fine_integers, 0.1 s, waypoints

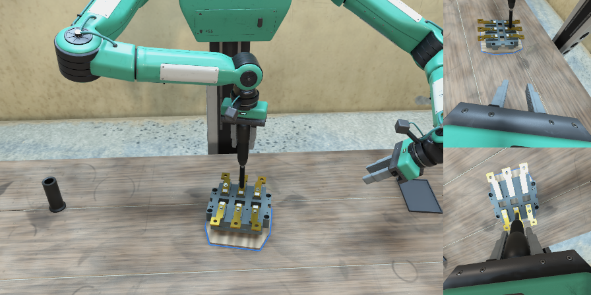R 437 4 239, 0 0 -100, -26 -97 0, 35. L 544 315 210, -35 -60 -72, -87 49 1, 36. Camera 1298 -93 864, -80 4 -60, 5 100 0
43705,438,23863,-31132,4045,22,3502,54442,31523,20999,12270,-20924,4856,3573

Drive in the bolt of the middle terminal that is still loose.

43715,636,23463,-31120,4064,-124,43,54515,31486,21010,12268,-20949,4890,3573
